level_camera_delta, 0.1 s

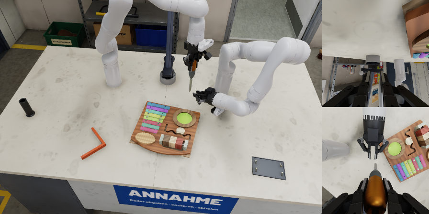R 160 825 998, 2 100 -1, -72 0 -69, 34. L 204 1005 973, -57 43 70, -77 1 -64, 20. Camera 1103, 0 75 66, 100 0 0

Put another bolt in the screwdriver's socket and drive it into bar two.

R460504473500500500466 L523497474503491492493
